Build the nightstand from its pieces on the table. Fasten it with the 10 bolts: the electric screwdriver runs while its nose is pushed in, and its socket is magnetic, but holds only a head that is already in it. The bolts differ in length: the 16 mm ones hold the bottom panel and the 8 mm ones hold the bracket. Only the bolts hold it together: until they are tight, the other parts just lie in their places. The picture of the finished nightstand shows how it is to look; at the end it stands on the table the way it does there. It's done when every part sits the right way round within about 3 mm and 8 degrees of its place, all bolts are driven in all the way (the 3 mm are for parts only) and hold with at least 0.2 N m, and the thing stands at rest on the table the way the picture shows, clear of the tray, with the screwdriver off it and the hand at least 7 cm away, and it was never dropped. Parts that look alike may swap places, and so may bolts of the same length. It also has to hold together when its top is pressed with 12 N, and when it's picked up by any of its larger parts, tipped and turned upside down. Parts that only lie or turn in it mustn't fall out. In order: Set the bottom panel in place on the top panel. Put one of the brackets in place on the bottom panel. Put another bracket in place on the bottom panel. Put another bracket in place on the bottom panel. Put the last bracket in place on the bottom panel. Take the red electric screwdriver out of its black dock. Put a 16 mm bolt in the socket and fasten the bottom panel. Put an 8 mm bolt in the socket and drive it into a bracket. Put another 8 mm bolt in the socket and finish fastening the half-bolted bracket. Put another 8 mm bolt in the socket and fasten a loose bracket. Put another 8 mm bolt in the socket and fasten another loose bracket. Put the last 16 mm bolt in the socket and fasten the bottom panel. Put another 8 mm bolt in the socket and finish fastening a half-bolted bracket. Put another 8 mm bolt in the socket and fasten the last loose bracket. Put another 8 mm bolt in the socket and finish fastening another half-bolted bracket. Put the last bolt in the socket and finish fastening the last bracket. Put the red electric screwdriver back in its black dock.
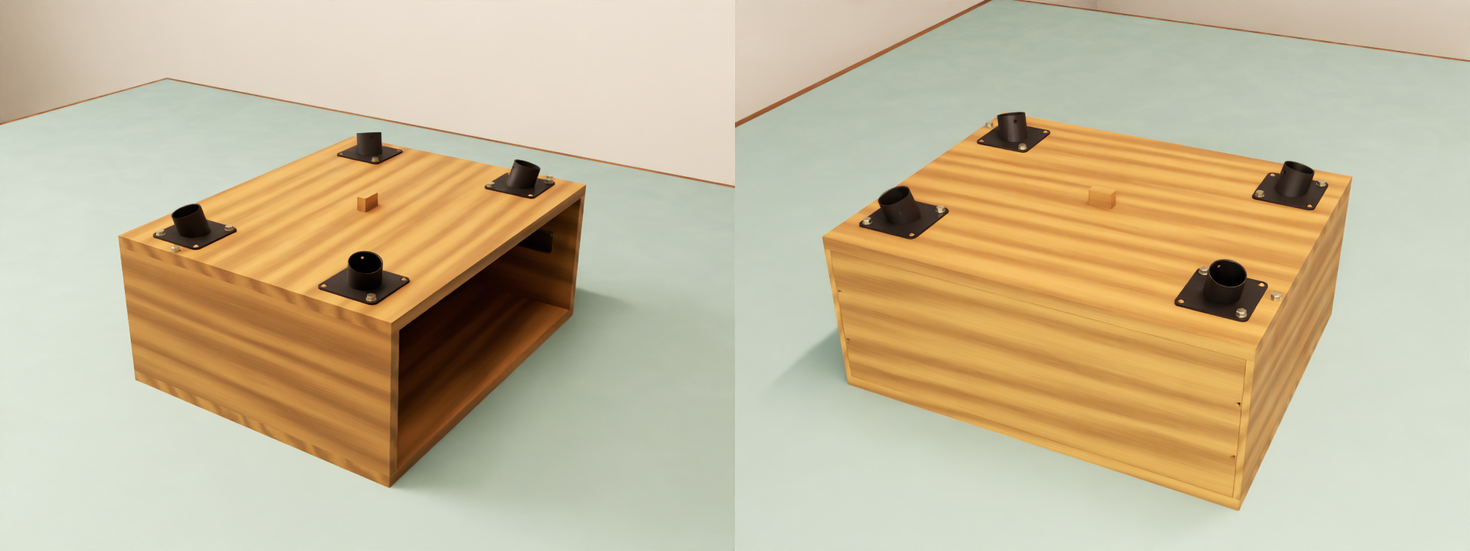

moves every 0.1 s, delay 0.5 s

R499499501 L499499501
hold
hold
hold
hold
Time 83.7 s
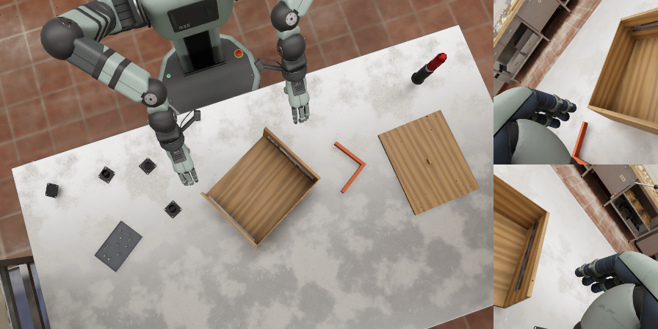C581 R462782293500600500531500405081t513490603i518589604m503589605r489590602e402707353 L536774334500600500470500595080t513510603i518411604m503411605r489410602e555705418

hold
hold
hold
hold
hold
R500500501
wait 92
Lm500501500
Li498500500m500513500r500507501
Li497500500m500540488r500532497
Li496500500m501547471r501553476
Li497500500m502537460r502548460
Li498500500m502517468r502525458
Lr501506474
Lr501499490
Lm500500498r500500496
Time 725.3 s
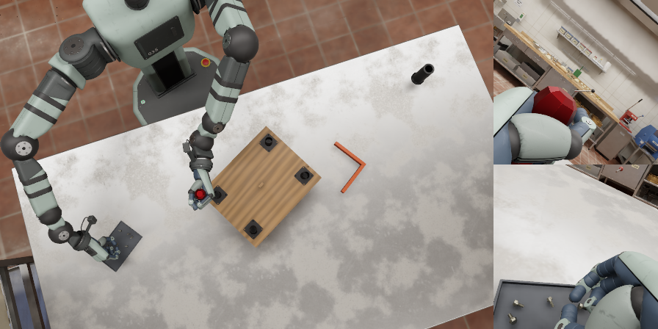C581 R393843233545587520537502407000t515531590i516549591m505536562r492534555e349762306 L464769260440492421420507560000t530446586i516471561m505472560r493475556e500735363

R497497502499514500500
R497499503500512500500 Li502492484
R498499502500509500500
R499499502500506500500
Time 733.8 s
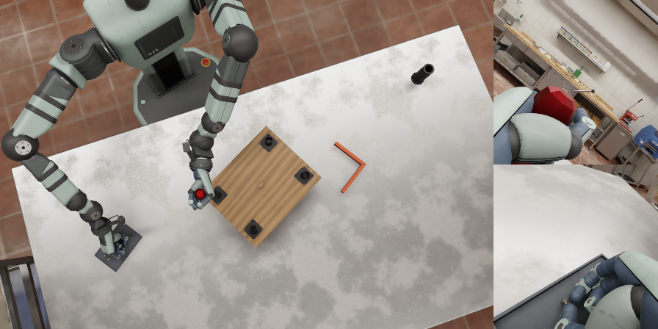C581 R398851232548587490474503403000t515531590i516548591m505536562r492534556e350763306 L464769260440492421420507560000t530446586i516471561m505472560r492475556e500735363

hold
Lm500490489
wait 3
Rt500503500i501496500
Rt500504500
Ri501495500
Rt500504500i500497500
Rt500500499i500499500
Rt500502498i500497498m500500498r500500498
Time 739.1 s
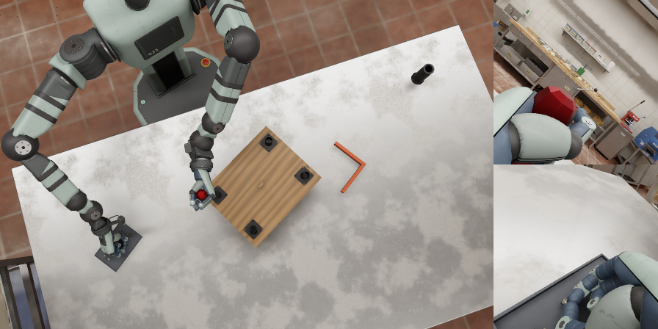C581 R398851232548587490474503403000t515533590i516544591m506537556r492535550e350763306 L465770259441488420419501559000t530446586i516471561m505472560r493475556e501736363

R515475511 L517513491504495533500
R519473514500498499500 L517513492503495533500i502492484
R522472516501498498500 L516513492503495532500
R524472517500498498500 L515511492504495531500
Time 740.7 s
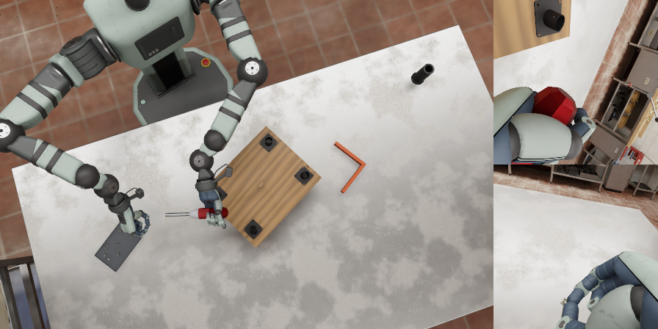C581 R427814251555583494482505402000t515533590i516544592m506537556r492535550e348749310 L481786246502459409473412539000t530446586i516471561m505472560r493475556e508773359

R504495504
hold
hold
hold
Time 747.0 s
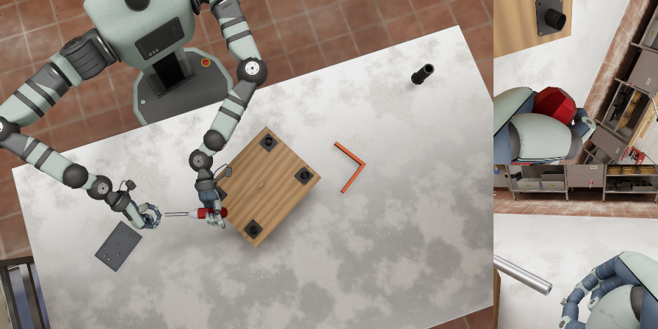C581 R437803257575565513511508401000t515534590i516544592m506537556r492535550e341754313 L481786246503460408474411538000t530446586i516471561m504472560r492475556e508773359

R500498501501495494500
R500499501500497496500
R500499501500498498500
hold
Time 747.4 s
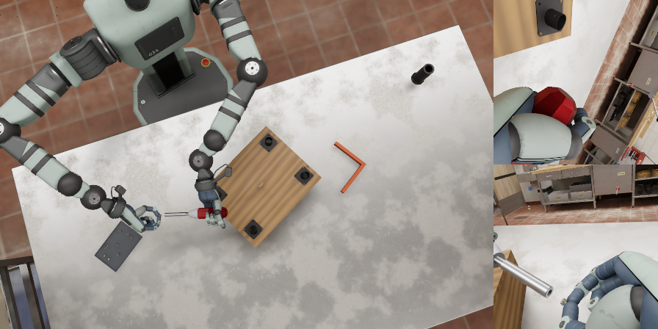C581 R438803257581553525526506404000t515534590i516544591m506537556r492535550e339758314 L481786246503460408474411538000t530446586i516471561m505472560r492475556e508773359

hold
Lm500490488
hold
Lr499490487
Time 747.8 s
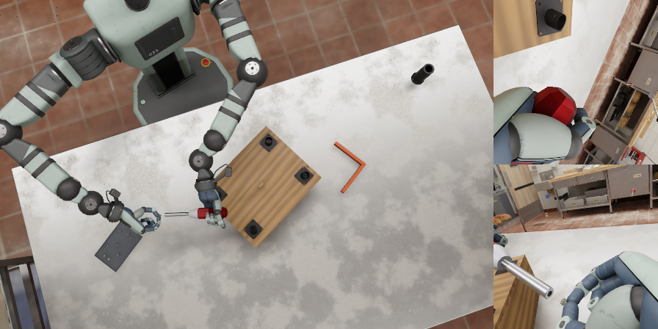C581 R438802256583547531533504406000t515534590i516544591m506537556r492535550e340760314 L481786246503460408474411538000t531446586i516471561m505472560r493475556e508773359

hold
hold
Lm499490489
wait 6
Lm500490488
hold
hold
Lm501490489
hold
Lr499490487
hold
Li501492484
hold
hold
hold
hold
hold
Lm500490488
hold
hold
hold
hold
hold
Lm499490489
hold
hold
hold
hold
hold
Lm500490488
Li502492484
hold
Lm501490489
hold
hold
hold
hold
R501498502499500500500
R502497503496501500500
R503496504493502499500
R504495504490503499500
R505495504490503499500
R505497503494502499500
R504499502497501500500
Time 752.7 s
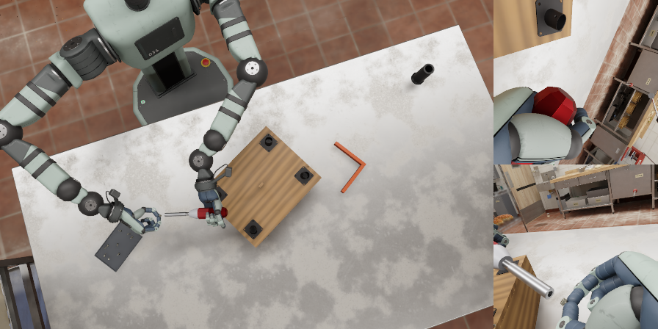C581 R438802256583547531533503406000t515534590i516544591m506537556r492535550e340759313 L481786246503460408474411538000t530446586i516471561m505472560r493475556e508773359

R503499501
R502499501 Lm500490488
R501500501
R502500501
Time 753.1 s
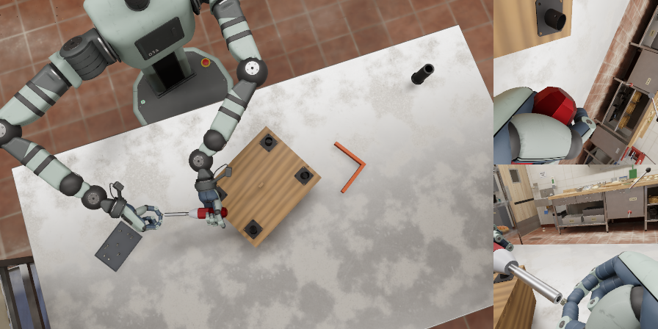C581 R440801257585549521529490405000t515534590i516544591m506537556r492535550e339761314 L481786246503460409474411538000t530446586i516471561m505472560r493475556e508773359

R502500501501502503500
R501499502501504506500 Lm499490489
R501497502501506509500i501497498
R500497502501507511500
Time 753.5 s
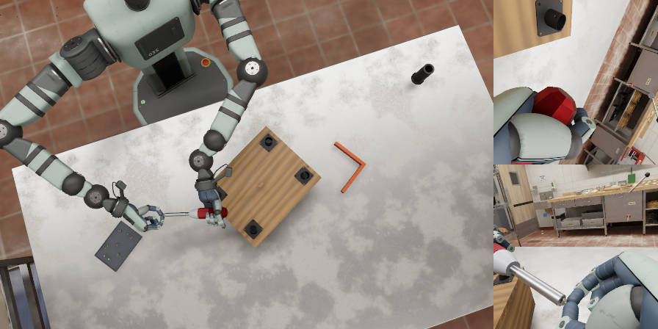C581 R441801257585549520529489405000t514534590i516544591m506537556r492535550e340760314 L481786246503460408474411538000t530446586i516471561m505472560r493475556e508773359

R500496503501507512500
R501497503501508513500
R501497502501508513500
R501497503501508513500 Lm500490489
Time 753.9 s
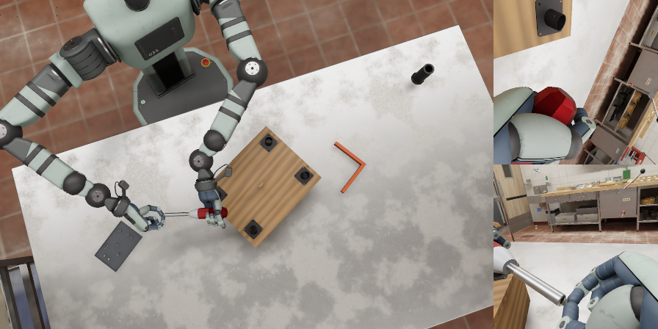C581 R441802256582554517525492404000t514534590i516544591m506537556r492535550e340759314 L481786246502460408474411538000t530446586i516471561m504472560r493475556e508773359

R501497503502507513500
R501497503504506512500
R501497502508504510500 Lm501490488
R501498501512502509500
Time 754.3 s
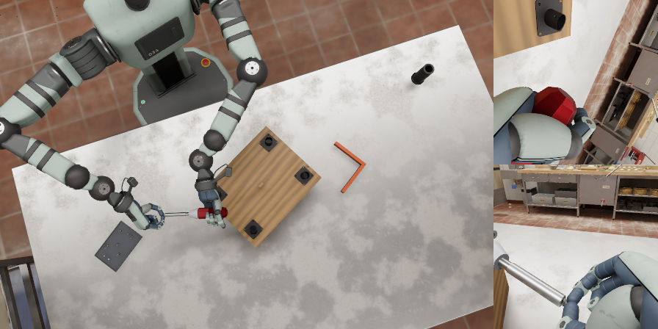C581 R441801257573568510515498401000t514534590i516544591m506537556r492535550e342754313 L481786246503460409474411538000t530446586i516471561m504472560r493475556e508773359

R501498501512501507500
R501499502507501505500
R500499502497503504500t501503499
R500498503488504503500e502500498
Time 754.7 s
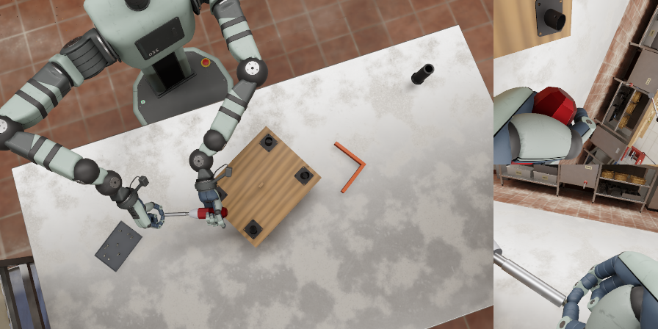C581 R441801257561579507506504400000t514534590i516544591m506537556r492535550e349745310 L481786246502460408474411538000t530446586i516471561m504472560r493475556e508773359

R500498504484505502500
R500499504483506502500
R501500503483505502500
R502499503486504503500
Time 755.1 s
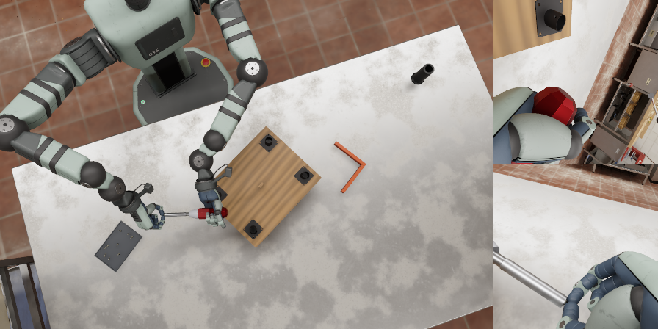C581 R441801257553583516502518402000t514534590i516544591m506537556r492535550e356739308 L481786246502460408473411538000t530446586i516471561m505472560r493475556e508773359

R501499503496503503500 Lm500490489
R501498502505502504500
R501498501509501504500
R500498501509501503500
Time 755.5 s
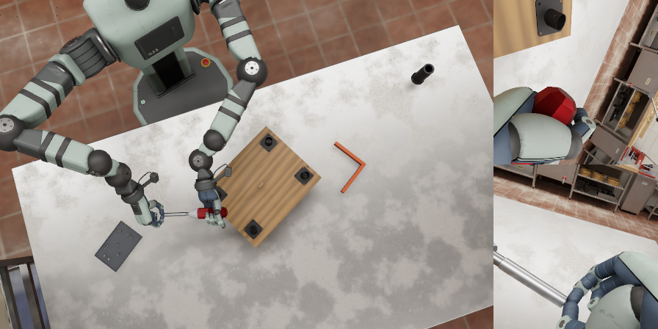C581 R440801257551586492494494400000t515534590i516544591m506537556r492535550e357738308 L481786246502460409473412538000t530446586i516471561m505472560r493475556e508772359

R497499501
R494500501502500501500 Lr499490486
R492501502
R494500502
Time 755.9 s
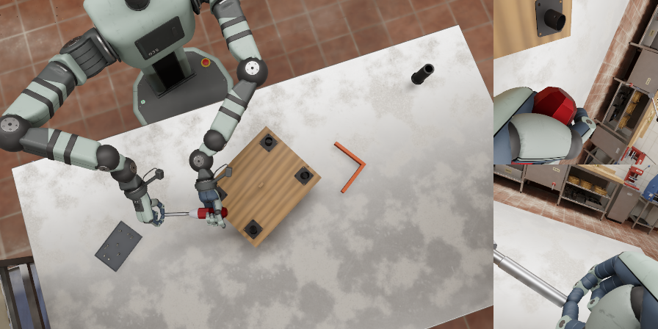C581 R441801257546588488491491401000t515534590i516544591m506537556r492535550e361736307 L481786246502460409474411538000t530446586i516471561m505472560r493475556e508773359

R497499502i500497499 Lm499490489
Rt500502499
hold
hold
